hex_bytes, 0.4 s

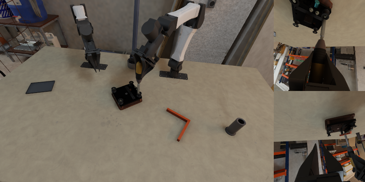R -223 484 624, 34 62 -71, 90 2 44, 16. L 21 421 511, -53 68 -51, 69 0 -73, 34. Camera 618, 1 73 69, 100 -1 0

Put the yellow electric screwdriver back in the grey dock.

800800800800800800C837788017D98007A0807AE3
